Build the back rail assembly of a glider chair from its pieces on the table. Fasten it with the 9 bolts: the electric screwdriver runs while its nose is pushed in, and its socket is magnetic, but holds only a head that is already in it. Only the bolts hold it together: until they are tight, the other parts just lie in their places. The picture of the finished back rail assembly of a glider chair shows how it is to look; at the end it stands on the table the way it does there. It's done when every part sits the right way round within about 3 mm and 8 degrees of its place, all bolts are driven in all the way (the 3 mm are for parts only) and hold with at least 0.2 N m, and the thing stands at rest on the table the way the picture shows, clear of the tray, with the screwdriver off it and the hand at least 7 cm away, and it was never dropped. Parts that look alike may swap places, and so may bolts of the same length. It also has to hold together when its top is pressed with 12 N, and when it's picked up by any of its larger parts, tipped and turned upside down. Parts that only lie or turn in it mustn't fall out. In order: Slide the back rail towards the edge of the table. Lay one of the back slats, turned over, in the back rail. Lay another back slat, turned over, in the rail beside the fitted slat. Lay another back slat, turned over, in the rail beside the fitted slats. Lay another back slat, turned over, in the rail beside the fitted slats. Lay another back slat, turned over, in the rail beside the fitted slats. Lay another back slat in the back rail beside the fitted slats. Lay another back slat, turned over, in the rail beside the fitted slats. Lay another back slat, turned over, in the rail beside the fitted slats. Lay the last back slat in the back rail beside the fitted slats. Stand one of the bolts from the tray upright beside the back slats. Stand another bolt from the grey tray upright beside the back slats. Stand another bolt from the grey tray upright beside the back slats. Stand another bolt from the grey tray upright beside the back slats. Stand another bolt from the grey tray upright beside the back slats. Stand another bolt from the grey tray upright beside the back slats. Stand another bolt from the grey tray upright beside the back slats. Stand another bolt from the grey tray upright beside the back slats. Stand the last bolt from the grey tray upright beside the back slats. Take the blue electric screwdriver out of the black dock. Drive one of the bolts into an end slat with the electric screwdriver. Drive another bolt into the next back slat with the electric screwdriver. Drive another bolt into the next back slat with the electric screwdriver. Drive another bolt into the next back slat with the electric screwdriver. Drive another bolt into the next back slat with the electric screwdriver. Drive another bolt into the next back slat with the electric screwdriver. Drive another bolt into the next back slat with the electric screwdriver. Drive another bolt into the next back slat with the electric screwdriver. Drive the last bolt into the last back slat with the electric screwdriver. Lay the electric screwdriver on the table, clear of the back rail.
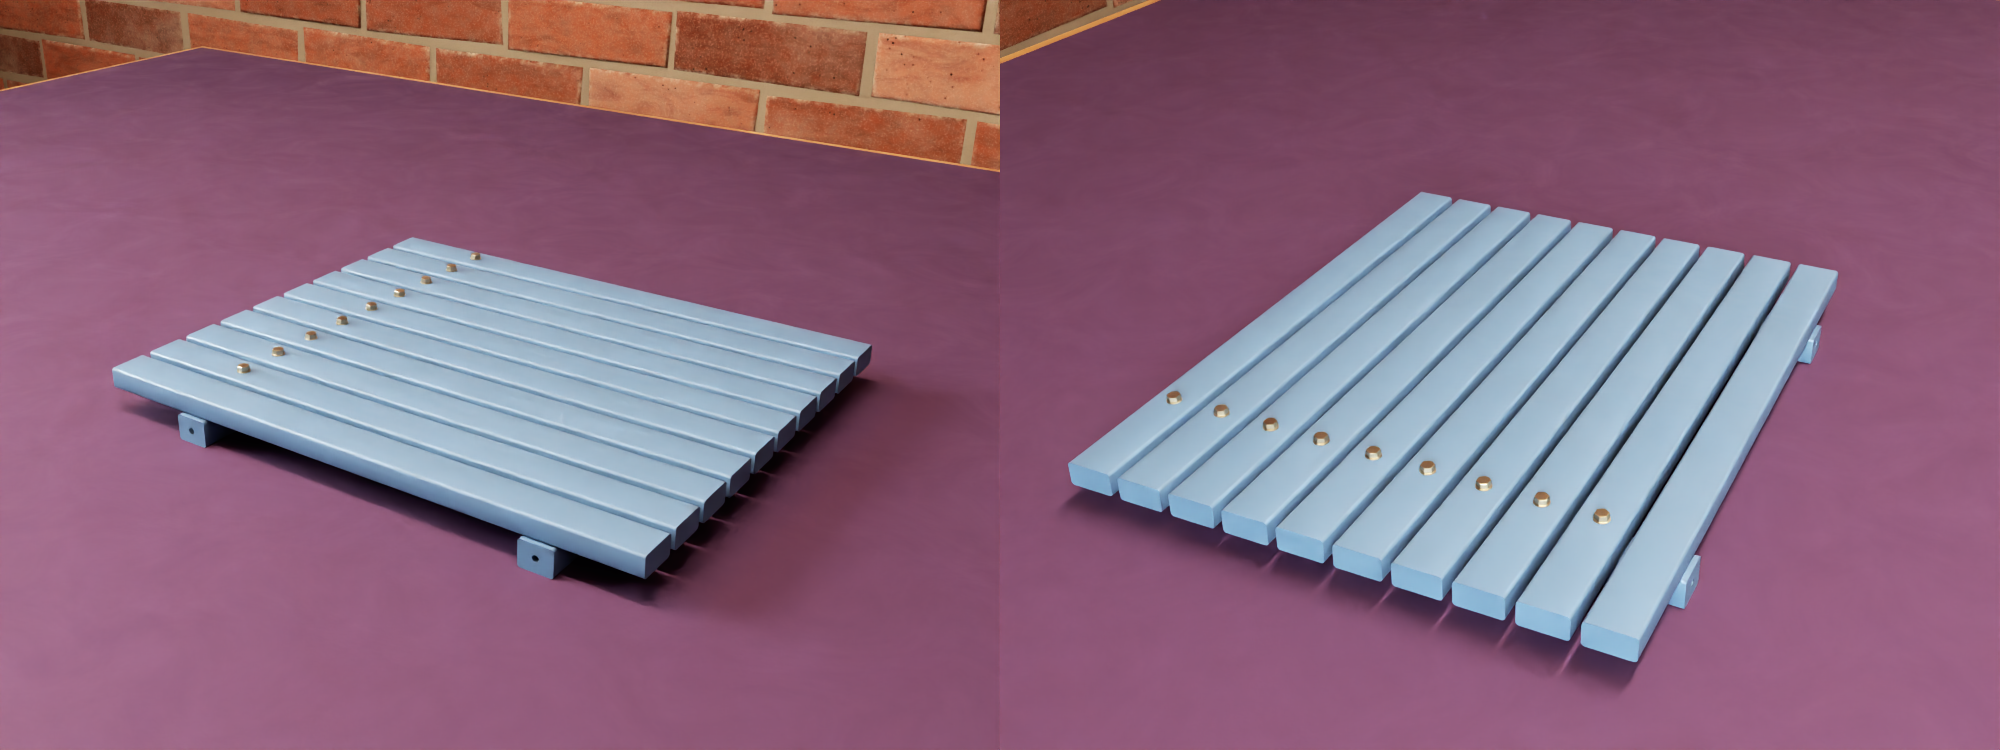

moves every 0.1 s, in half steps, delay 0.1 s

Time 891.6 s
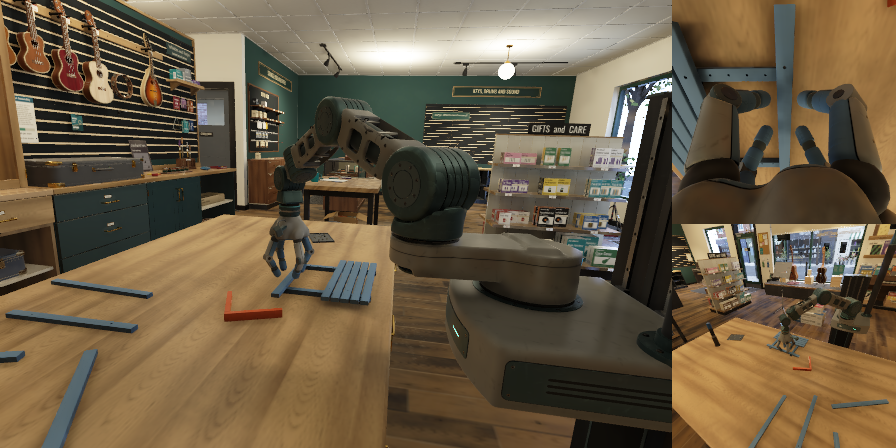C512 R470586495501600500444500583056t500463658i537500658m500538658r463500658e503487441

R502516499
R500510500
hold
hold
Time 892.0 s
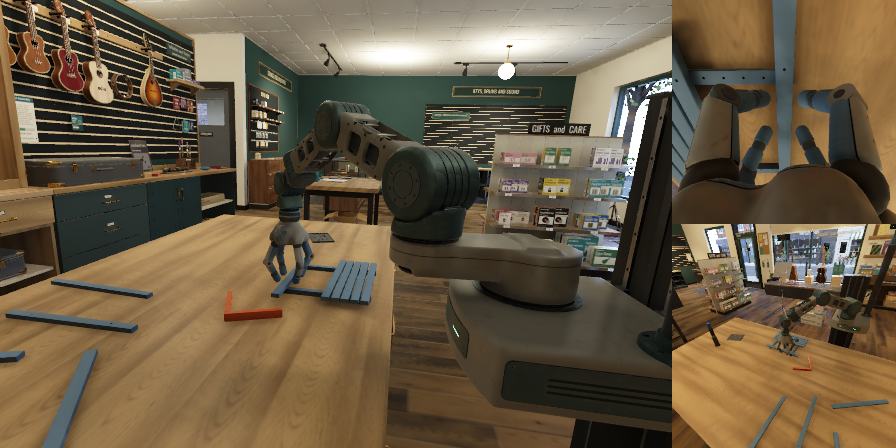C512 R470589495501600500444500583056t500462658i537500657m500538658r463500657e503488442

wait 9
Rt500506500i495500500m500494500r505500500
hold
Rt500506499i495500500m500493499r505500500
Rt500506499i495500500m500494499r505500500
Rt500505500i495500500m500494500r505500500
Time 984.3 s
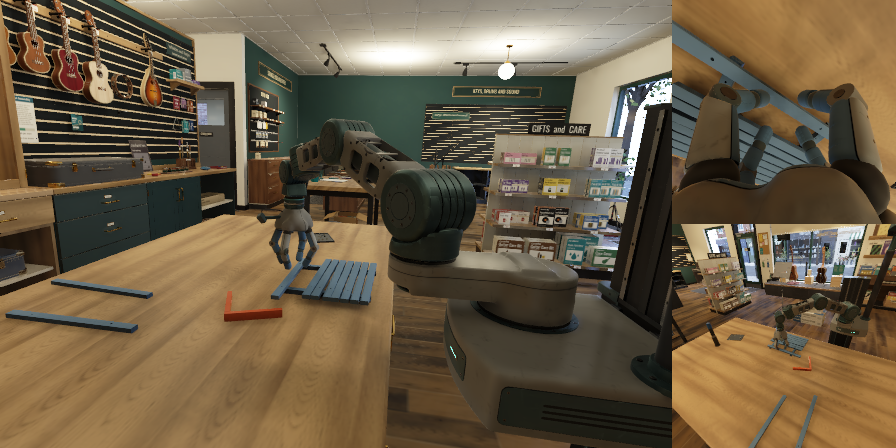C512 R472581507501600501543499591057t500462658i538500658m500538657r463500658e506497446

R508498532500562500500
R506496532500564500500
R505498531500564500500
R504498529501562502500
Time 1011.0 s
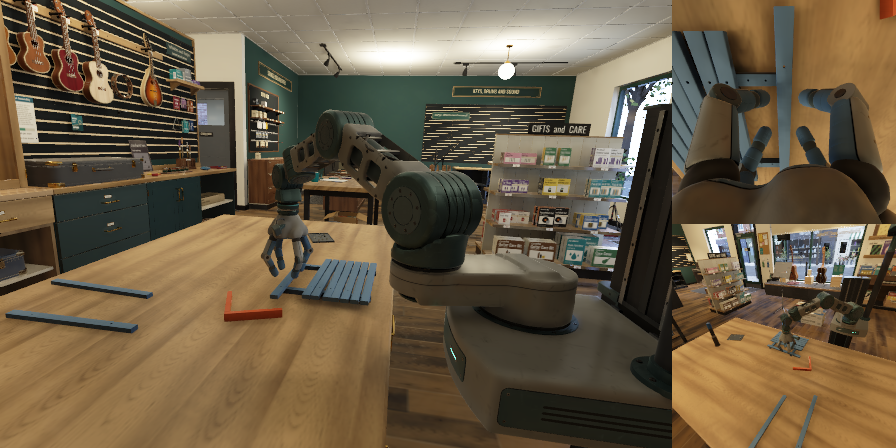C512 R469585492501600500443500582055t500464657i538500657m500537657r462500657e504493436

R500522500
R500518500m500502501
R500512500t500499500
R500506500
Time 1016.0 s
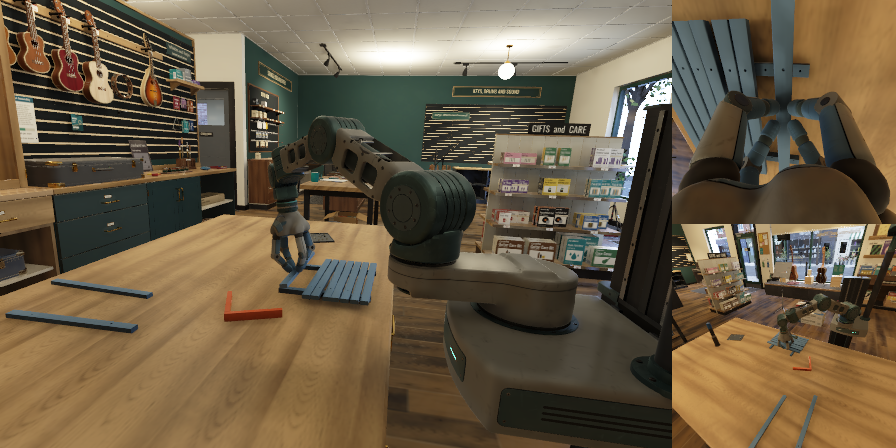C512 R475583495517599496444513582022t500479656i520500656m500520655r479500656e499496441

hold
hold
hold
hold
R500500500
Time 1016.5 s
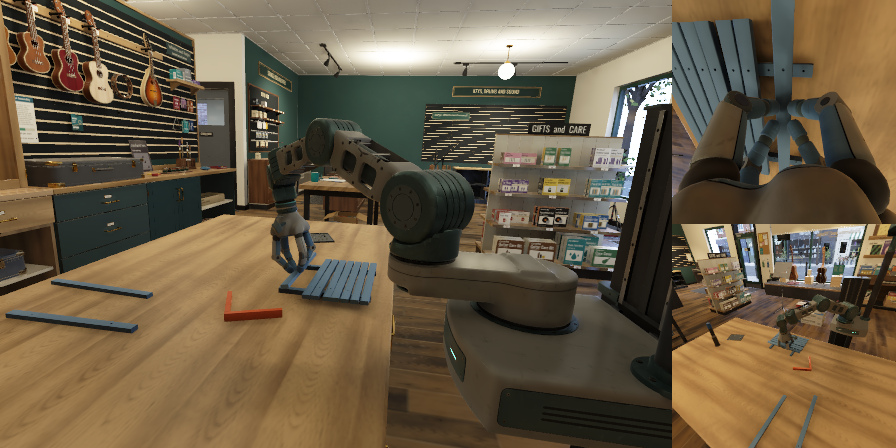C512 R475583495518598495445514582022t500479656i520500656m500520655r479500656e499496441

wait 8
R502500499
R504502500
R512504501
R519506503
R523506503502500499500e508500494
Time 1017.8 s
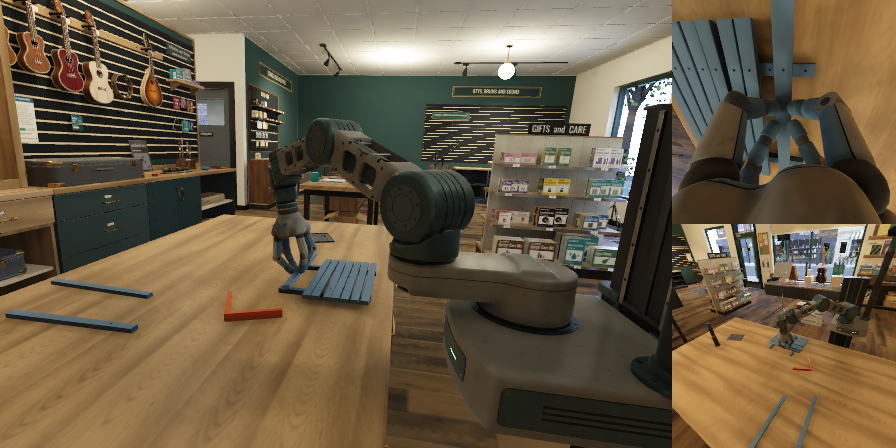C512 R477584495518598495445514582022t500479656i520500656m500520655r479500656e500496441

R522508501
R518508501
R512508501
R507508501
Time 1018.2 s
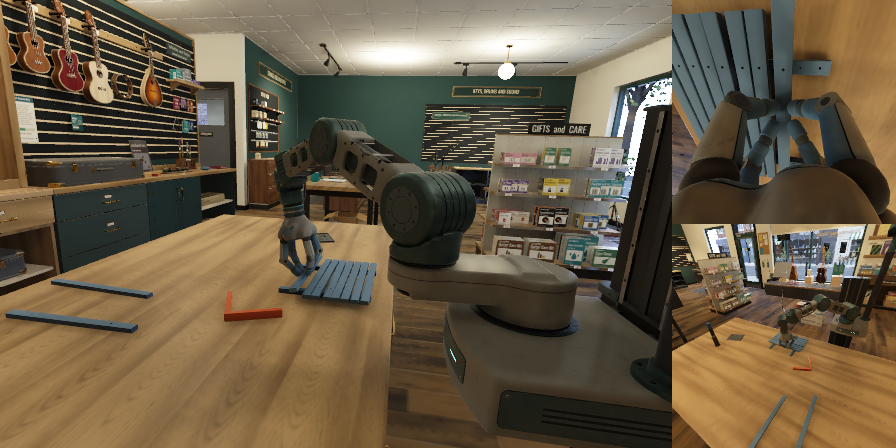C512 R481586495518598496445514582022t500479656i520500656m500520655r479500656e501496441

R502506499
R502504499
hold
R500500500
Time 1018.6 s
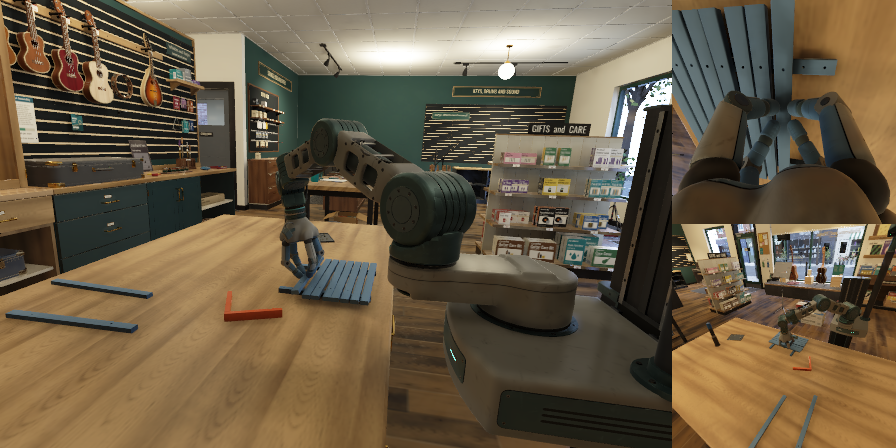C512 R482587495519598496445514582022t500479656i520500656m500520655r479500656e502496441

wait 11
R500500500
R500504500
R500508500
R502506499501500502500
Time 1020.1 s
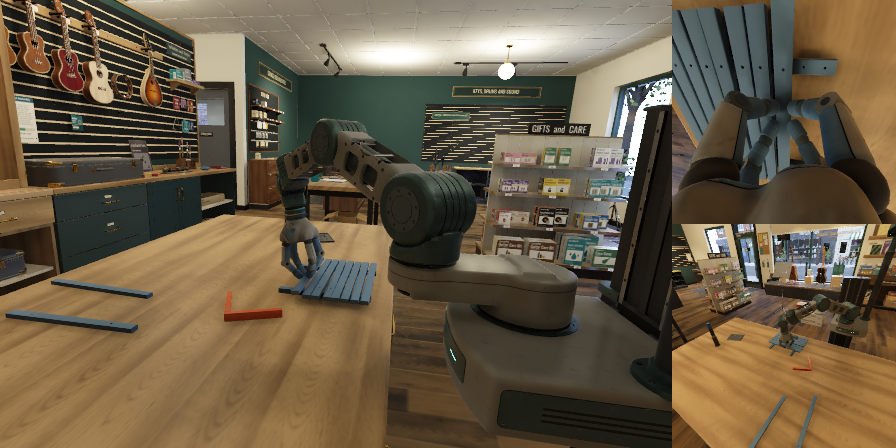C512 R482588495519598496445514582022t500479656i520500656m500520655r479500656e501497441

hold
hold
R500500500
hold
hold
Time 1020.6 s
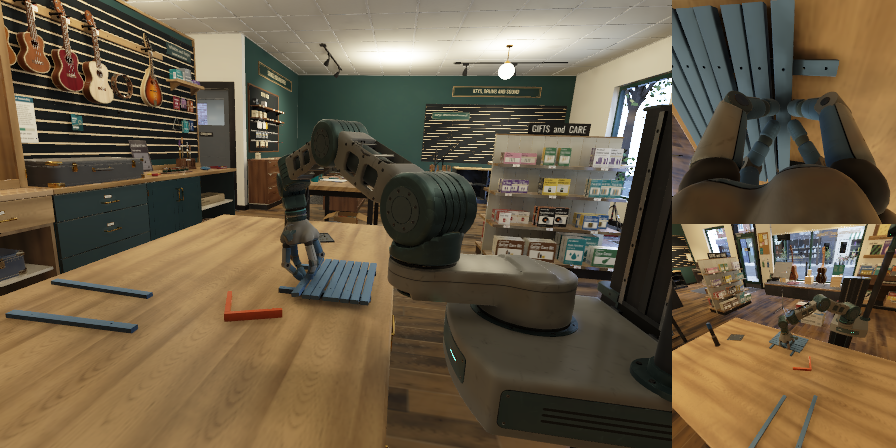C512 R482588495518598496445513582022t500479656i520500656m500520655r479500656e502497440

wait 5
Rt500508496i486500493m500488494r513500493
R500498500t500499499i498500498m500499499r502500498
Rt500492501i509500501m500509502r492500501
Rt500490502i511500501m500511502r490500502
Ri511500502m500510502r490500502
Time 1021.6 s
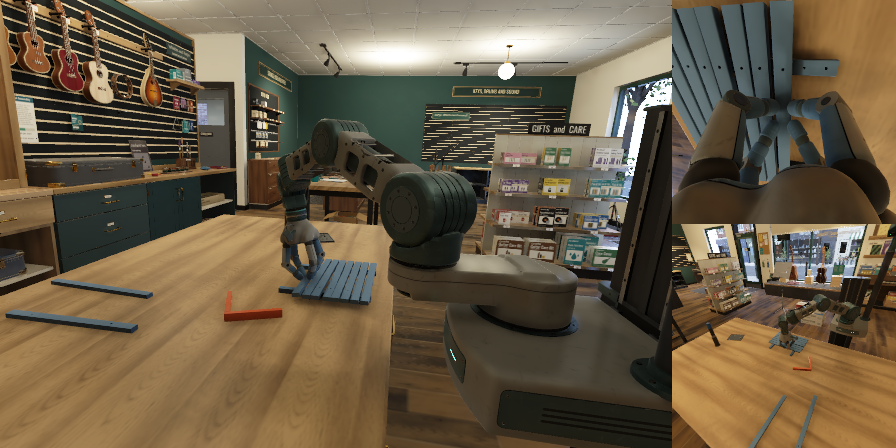C512 R482588495518598496445513582030t500474656i523500656m500524656r476500656e502496440

Rt500497501i505500501m500505501r495500501
hold
hold
R500498500
R500496500
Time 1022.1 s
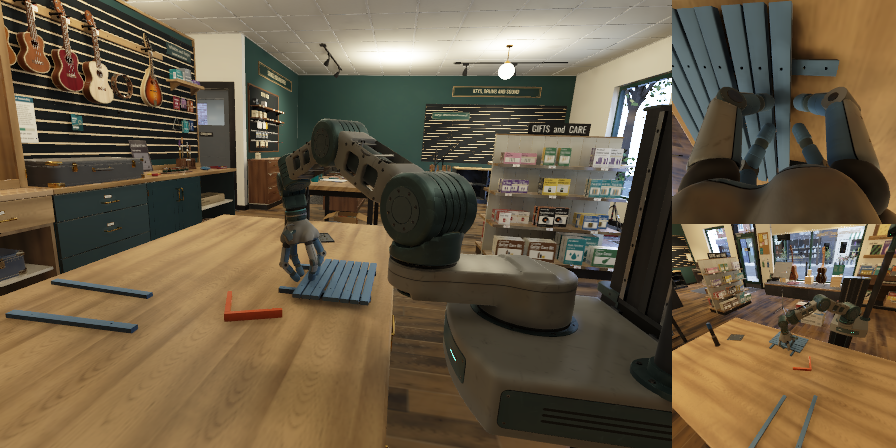C512 R482588495518598496445513582042t500469658i530500657m500530658r469500657e502496440

R500490500
R501480497499500503500
R500470496501500506500t500493500i507500500m500507500r493500500
R502458490503500512500
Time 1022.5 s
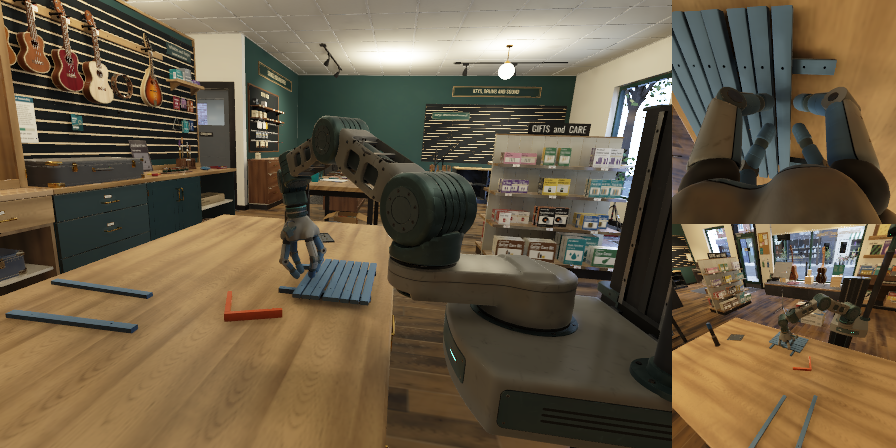C512 R482584495516599496445512582045t500468658i532500658m500532658r468500657e503494439

R501450487505500517500
R501450487504500518500
R499460487503500516500
R499474492503502512500
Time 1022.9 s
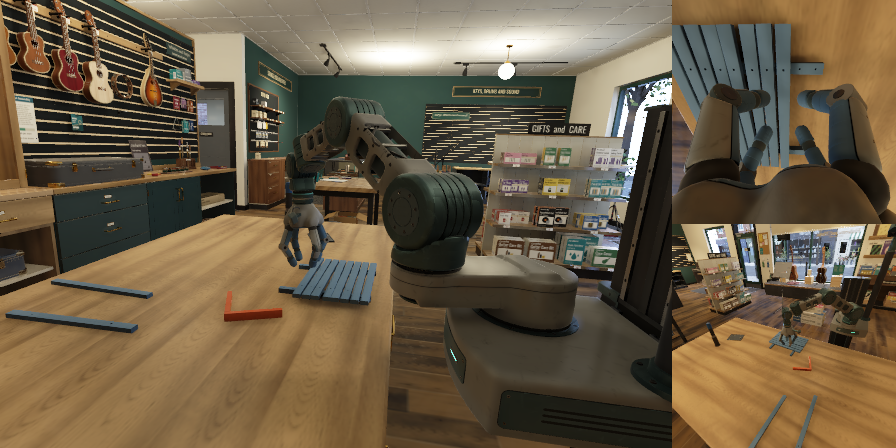C512 R481574492504600500444502583056t500462658i537500658m500537658r462500657e510485432

R499484494501500508500
hold
R501498502
hold
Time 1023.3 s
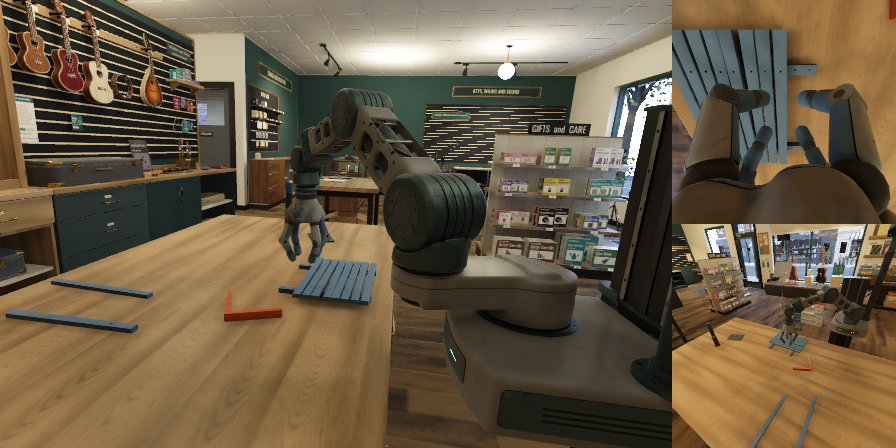C512 R481572492500600501444500583056t500462658i537500658m500537658r462500657e512483431

hold
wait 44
R501500502
R500500511503500501500
R500502524503500503500
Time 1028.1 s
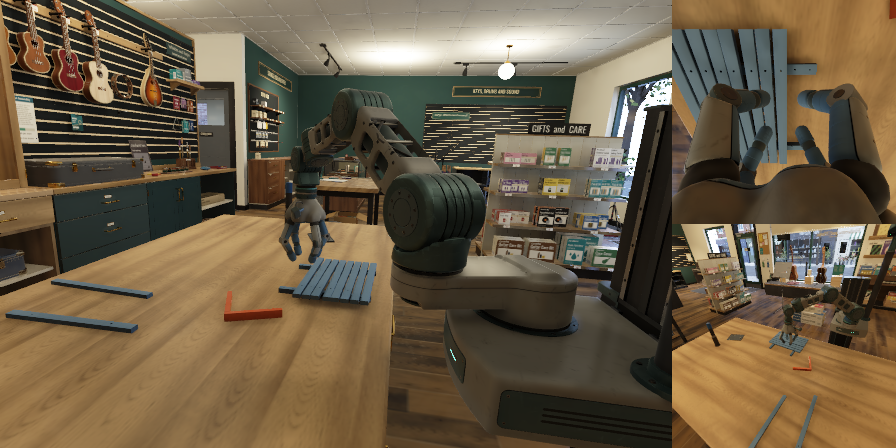C512 R481572493500600501444499583056t500462658i537500658m500537658r462500657e512483431

R500506544507500506500e504518518
R499510562512500508500
R498512580516500511500
R500514594519500513500
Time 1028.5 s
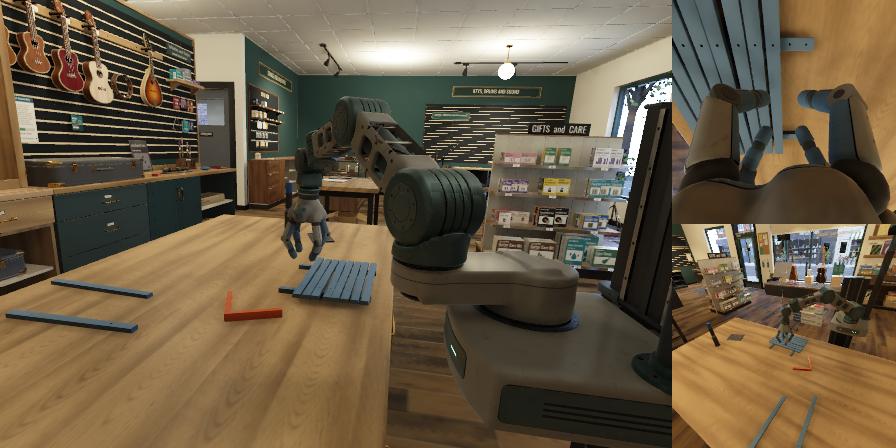C512 R481574505495599509444490582056t500462658i537500658m500537658r462500657e513488437

R502512602519500513500
R499510601519498513500
R496512600519498513500
R498514593519500513500
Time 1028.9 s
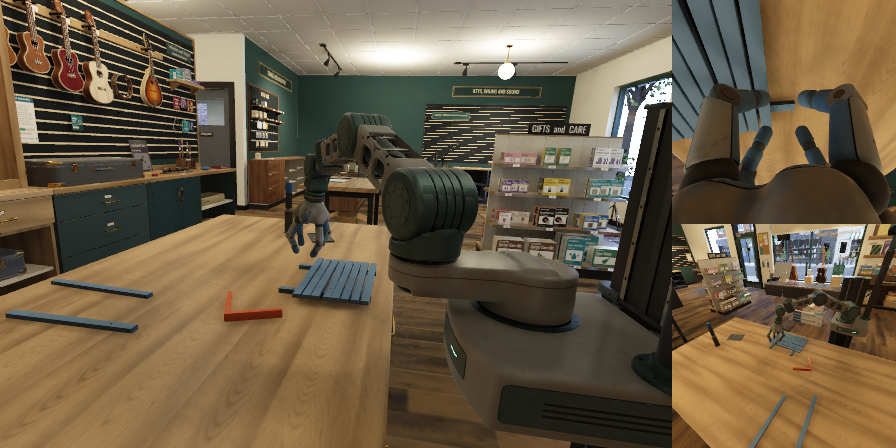C512 R481577527486597521445474579056t500462658i537500658m500537658r462500657e515494449

R500514579516500512500e514538537
R499514562513500510500
R500514539510500507500
R499510522
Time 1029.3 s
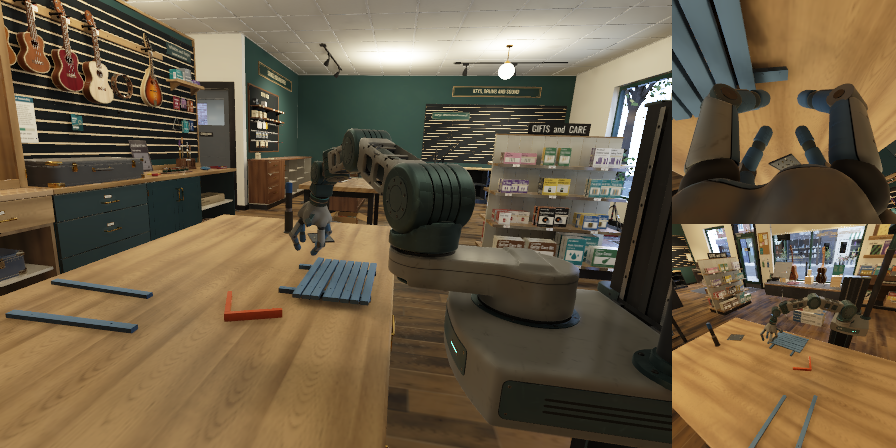C512 R480580541480593530447464577056t500462658i537500658m500537658r462500657e518501456

R500504509
R499500503503500501500
hold
hold
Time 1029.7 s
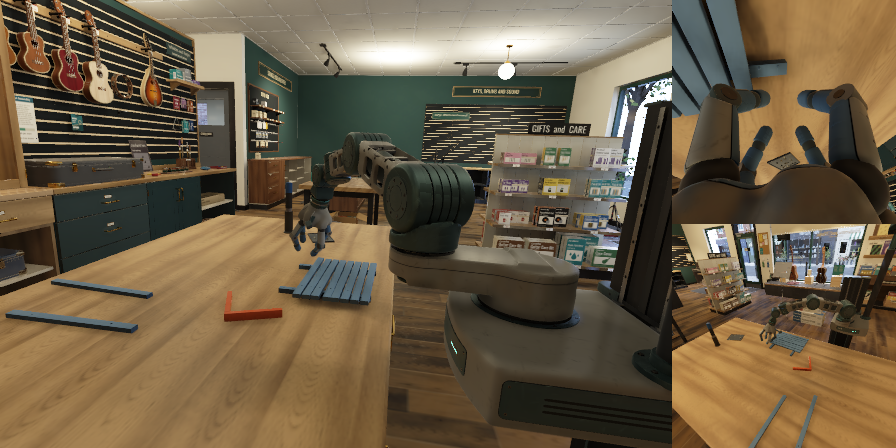C512 R480580542479593531447462576056t500462658i537500658m500537658r462500657e518502456

hold
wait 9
R500504500
R500506500
R500508500
